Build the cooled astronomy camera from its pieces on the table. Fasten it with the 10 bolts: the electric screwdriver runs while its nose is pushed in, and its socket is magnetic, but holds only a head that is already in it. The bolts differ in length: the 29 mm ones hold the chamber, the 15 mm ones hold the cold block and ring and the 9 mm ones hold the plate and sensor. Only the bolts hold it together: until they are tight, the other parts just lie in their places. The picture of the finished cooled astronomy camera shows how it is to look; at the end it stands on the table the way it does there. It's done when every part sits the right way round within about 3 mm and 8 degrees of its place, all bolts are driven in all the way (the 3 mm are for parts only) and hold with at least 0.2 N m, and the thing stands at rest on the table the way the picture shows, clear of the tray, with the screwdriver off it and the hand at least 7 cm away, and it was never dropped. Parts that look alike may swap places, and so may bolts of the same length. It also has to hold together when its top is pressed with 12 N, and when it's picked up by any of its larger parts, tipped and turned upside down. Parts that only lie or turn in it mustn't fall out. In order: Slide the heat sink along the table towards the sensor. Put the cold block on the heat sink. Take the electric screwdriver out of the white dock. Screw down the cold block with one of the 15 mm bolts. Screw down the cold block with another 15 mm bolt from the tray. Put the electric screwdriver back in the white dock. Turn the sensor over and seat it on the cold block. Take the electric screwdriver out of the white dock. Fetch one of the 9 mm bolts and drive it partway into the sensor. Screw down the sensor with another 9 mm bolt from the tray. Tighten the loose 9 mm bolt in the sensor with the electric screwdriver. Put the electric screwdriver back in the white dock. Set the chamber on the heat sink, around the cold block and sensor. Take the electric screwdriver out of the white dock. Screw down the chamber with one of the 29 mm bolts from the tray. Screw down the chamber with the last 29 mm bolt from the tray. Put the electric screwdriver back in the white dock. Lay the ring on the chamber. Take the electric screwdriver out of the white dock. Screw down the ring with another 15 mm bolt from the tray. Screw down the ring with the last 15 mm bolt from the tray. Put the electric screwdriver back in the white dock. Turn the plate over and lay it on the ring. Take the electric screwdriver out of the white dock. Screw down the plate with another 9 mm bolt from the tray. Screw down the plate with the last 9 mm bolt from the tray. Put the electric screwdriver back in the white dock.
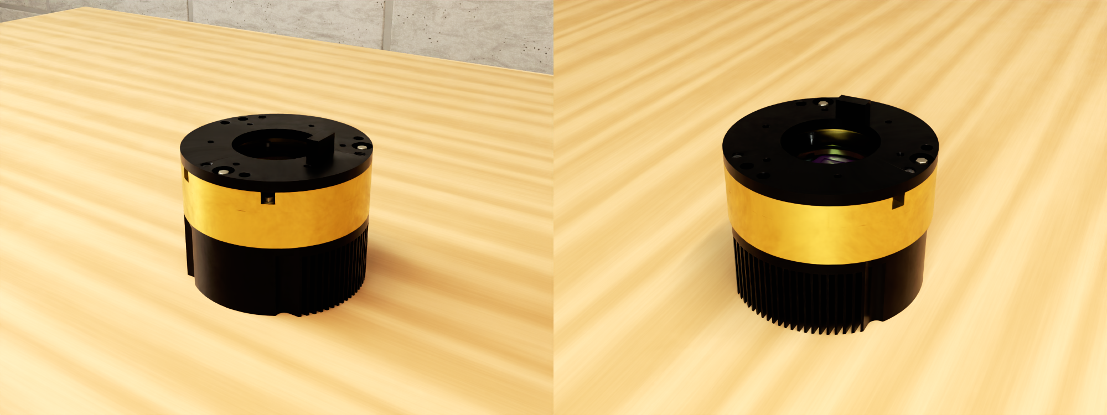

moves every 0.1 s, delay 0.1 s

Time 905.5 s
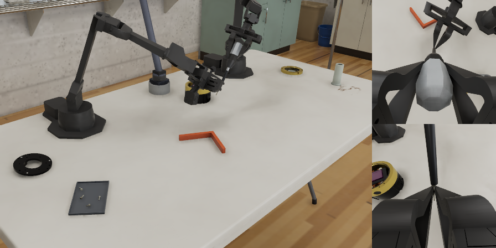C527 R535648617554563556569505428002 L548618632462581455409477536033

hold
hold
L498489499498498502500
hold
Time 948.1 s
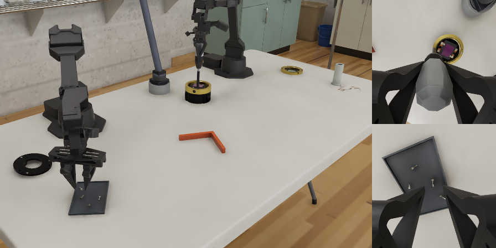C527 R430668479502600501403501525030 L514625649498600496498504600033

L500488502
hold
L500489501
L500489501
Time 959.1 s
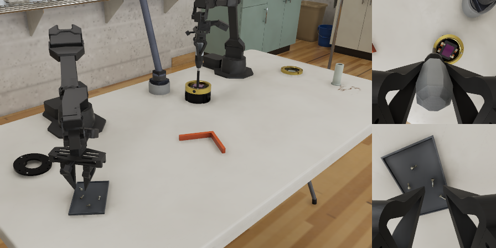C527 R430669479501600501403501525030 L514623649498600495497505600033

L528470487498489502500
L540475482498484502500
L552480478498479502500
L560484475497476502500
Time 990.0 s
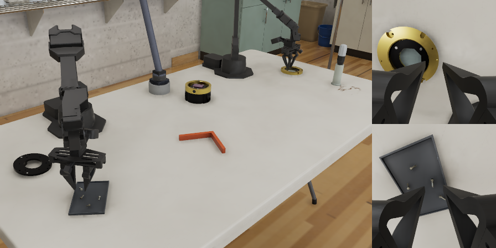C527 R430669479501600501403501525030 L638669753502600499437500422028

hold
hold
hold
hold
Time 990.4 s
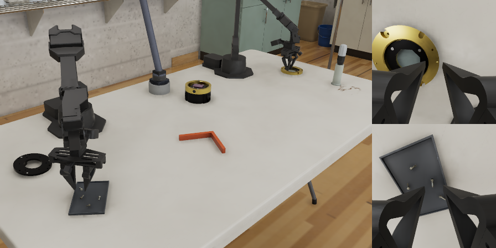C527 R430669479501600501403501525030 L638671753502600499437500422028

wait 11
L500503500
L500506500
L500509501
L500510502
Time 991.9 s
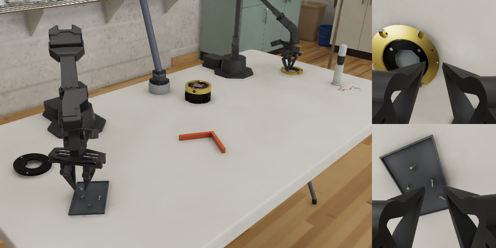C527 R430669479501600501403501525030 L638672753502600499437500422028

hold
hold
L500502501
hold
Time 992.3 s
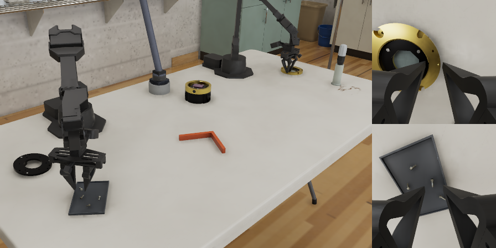C527 R430669479501600501403501525030 L638674753502600499437500422028

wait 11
L500501501500499499472
hold
hold
hold
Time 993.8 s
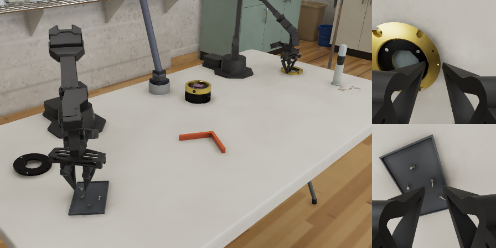C527 R430669479501600501403501525030 L638674753503600499438501422028

L500499500500500500500
hold
hold
hold
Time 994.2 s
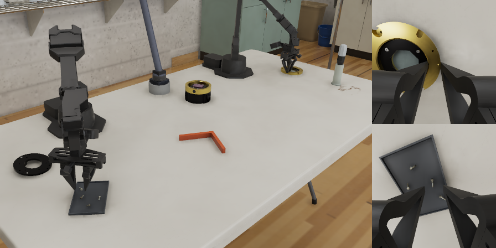C527 R430669479501600501403501525030 L638675753503600499438501422019

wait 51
L502494499500500499500
L505484497500500497500
L506476492500501496500
L508470486500503495500
L509469476500506495500
L509475461499510497500
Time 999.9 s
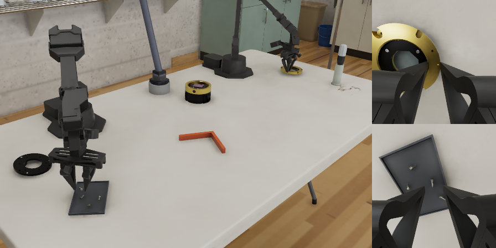C527 R429669479501600501403501525030 L638672751501600499437500422019

L508479447499513498500
L507479435499515497500
L503480429499517498500
L496483426499517498500
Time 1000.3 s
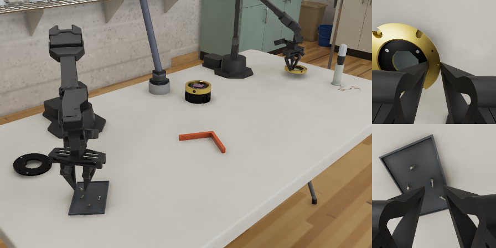C527 R430669479501600501403501525030 L639667738502600498429500430019

L490485426499517499500
L485485427499516499500
L481485429499516499500
L477485431499516499500
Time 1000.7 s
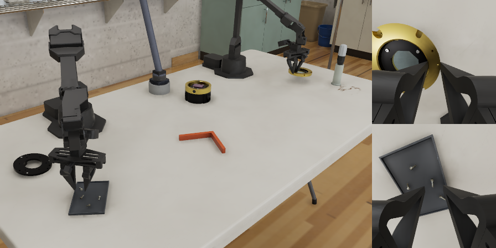C527 R430669479501600501403501525030 L636663716502600498417500444019

L472485432499516499500
L468484434498516499500
L463484437498516499500
L459484441498516499500
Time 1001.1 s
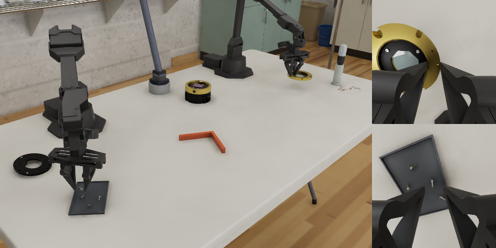C527 R430669479501600501403501525030 L627660696501600498409500458019

L455485444498515499500
L453485449498515499500
L449485452498514499500
L445484455498514499500
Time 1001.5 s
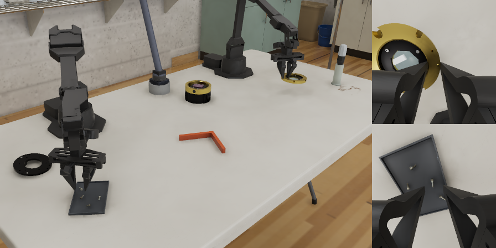C527 R430669479501600501403501525030 L614657679500600497404499473019

L440484458498515500500
L437484460498515500500
L434485464498515500500
L432486468498515500500
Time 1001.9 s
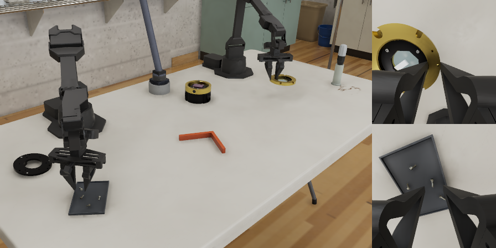C527 R429669479501600501403501525030 L596654667499600497401499488019

L431486473498514500500
L431486477498514500500
L431486481498513500500
L430487485498514500500
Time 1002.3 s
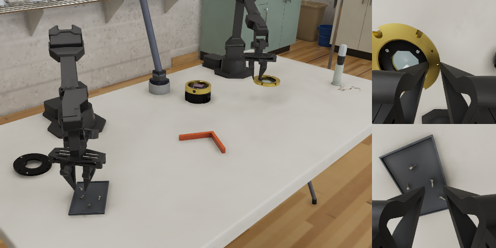C527 R429669479501600501403501525030 L575652659499600497400499503019

L429486489498514500500
L428486494498514500500
L429486498498513500500
L433487501498512500500
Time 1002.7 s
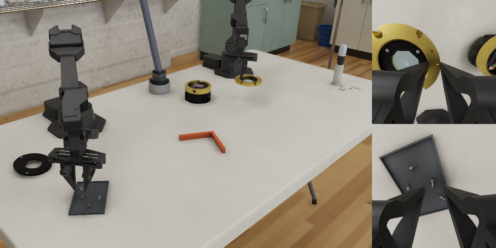C527 R430669479501600501403501525030 L554650656498600497402499517019

L441491502498511500500
L454497503498509500500
L468501503499506500500
L481502501
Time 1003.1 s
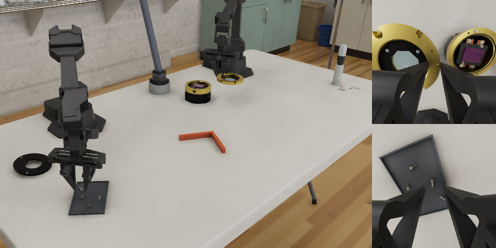C527 R430669479501600501403501525030 L535649657498600498404499529019

L489500498498502501500
L494498497
hold
hold
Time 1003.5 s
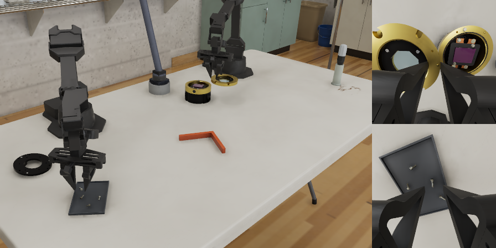C527 R429669479501600501403501525030 L531651658498600498405499532019

hold
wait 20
L494495498
L487494499497500501500
L478494500
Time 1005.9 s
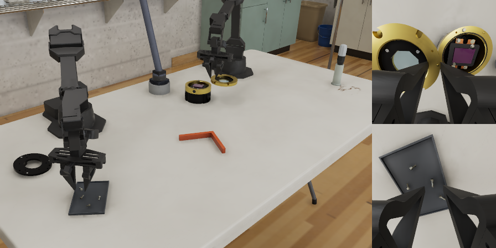C527 R429669479501600501403501525030 L530651658498600498405498532019

L471494502497501501500
L465495504
L461495504
L458495506
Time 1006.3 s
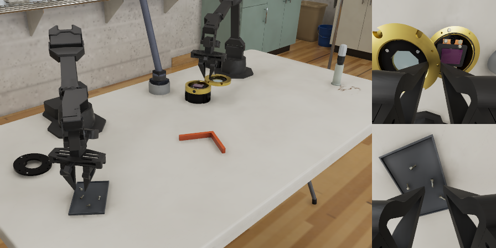C527 R429669479501600501403501525030 L522652660498600498405499532019

L457496507497502501500
L457497508
L459498507
L465499506
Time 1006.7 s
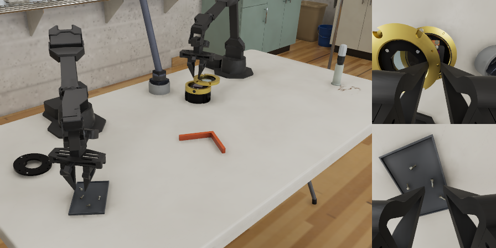C527 R429669479501600501403501525030 L510653663498600498406499533019

L474501504
L484502502498501501500
L491502499
L495500498
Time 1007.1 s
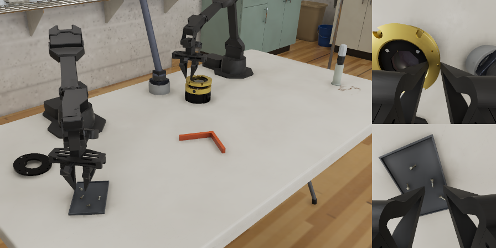C527 R429669479501600501403501525030 L503655666498600498406499534019

hold
hold
hold
hold
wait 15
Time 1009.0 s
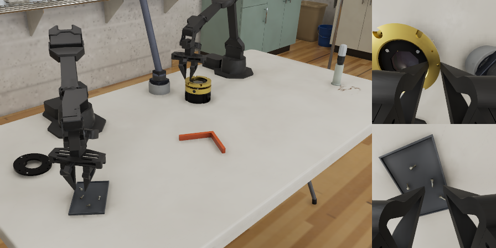C527 R429670479501600501403501525030 L503656666498600497406499534019

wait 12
L499496498
L500497497
L501498497
L502499496
hold
hold
hold
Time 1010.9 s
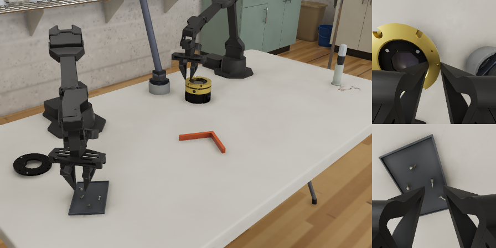C527 R429670479501600501403501525030 L503656665498600497406499534019

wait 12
L500497499
L499496500
hold
hold
hold
L498495500
hold
hold
hold
hold
hold
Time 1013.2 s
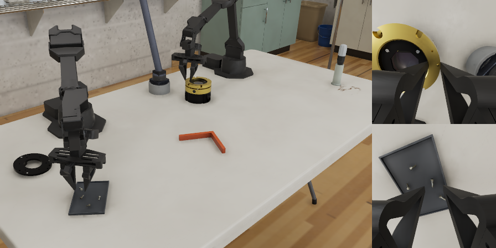C527 R429670479501600501403501525030 L503657665498600497406499534019

hold
hold
hold
hold
hold
hold
hold
hold
L499495500
hold
hold
L499495499
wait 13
L499496499
L499497499
L499498499
L499499498
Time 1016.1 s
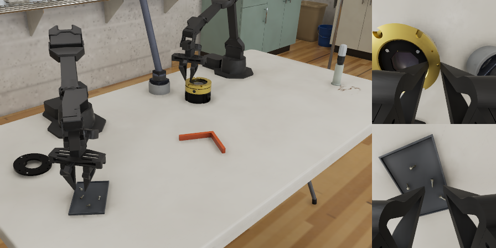C527 R429670479501600501403501525030 L503657666498600497406499534019

L500499498
L500499498
hold
L500498498
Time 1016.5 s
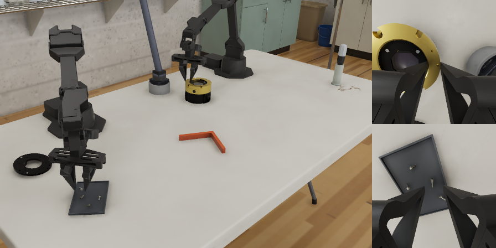C527 R429670479501600501403501525030 L503658665498600497406499534019

hold
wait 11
L501498498499500500514
L501498498499500500505
hold
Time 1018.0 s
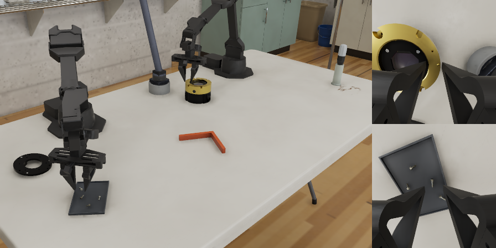C527 R429670479501600501403501525030 L503658665498600497406499534030

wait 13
L500497498
L499487498498500501500
L497473497496500502535
L496461497495500503500
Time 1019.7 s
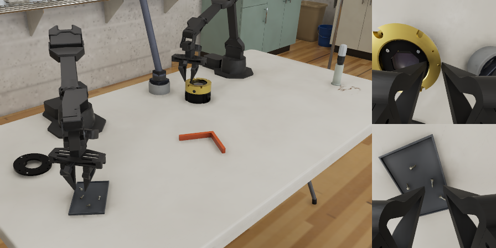C527 R429670479501600501403501525030 L503658666498600497406499534024

L495451497
L496445498495501504500
L497445499
L498451500
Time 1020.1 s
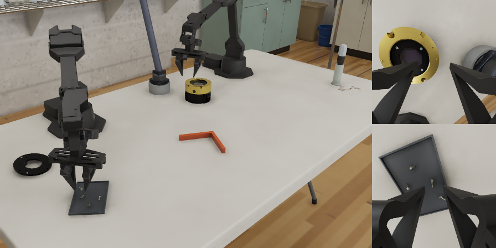C527 R429670479501600501403501525030 L503650665498600497406499534057

L498457500
L498465500
L497471499
hold
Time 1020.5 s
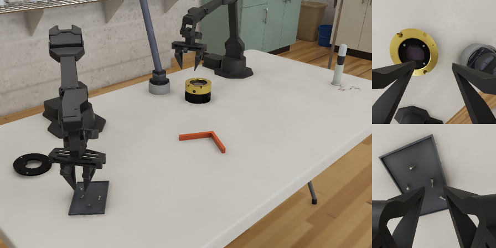C527 R429670479501600501403501525030 L503644666498600497406499534059

hold
hold
hold
hold
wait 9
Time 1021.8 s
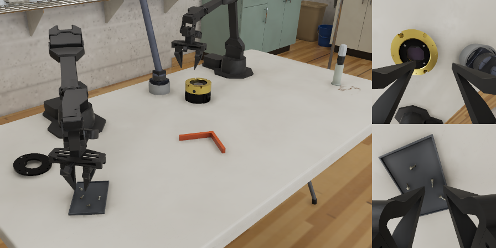C527 R429670479501600501403501525030 L503643666498600497406499535059

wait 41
L499482500
L501483498
L510487491498498502500
L523491482499495501500
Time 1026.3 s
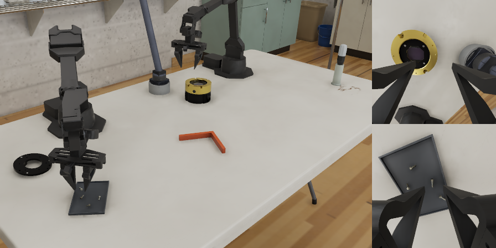C527 R429670479501600501403501525030 L502642666498600496406499535059

L538491473499491501500
L548491468499489501500
L554490467499488500500
L557488468499487500500
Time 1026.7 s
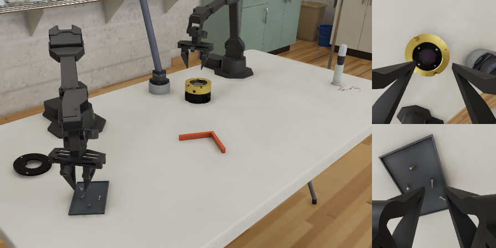C527 R429670479501600501403501525030 L512641660498600497404499528059

L560487470499487500500
L564487472498487501500
L569487475498486501500
L572486477498486501500
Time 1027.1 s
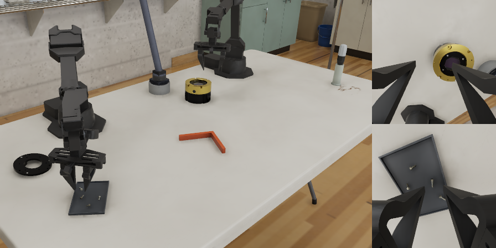C527 R429670479501600501403501525030 L530640651499600497401499515059

L573485480499486500500
L572485482499486500500
L573488488499486500500
L575490493498486500500
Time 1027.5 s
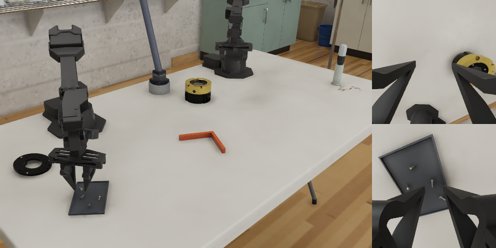C527 R429670479501600501403501525030 L552637645499600497400499501059

L576490499498486500500
L575490502498486500500
L571488504498486500500
L568488506498487500500
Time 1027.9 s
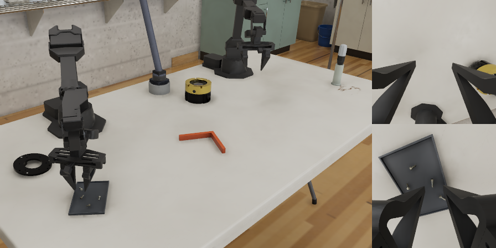C527 R429670479501600501403501525030 L575636645500600497401499486059

L568488509499487500500
L570488513499487500500
L571489519499486500500
L571490524498486500500
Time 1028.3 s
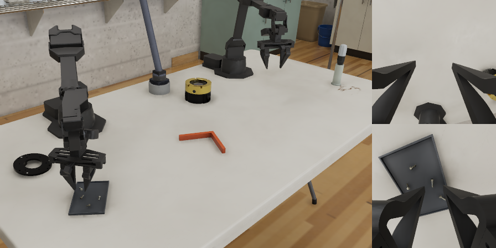C527 R429670479501600501403501525030 L596634648500600497404499472059

L570490528498486499500
L570489530498486499500
L568487533499486499500
L565485535499486499500
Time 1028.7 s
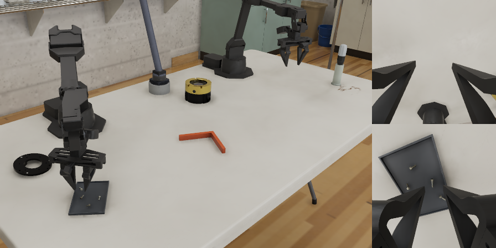C527 R429670479501600501403501525030 L617633656500600496409499459059

L561486539499487499500
L557487542499487499500
L556489546499487499500
L556490549499487499500
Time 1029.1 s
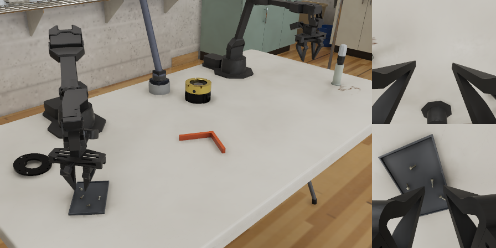C527 R429670479501600501403501525030 L636630668501600497416499446059

L556490552499487499500
L553489555499486499500
L548488558499486499500
L543486560499486499500
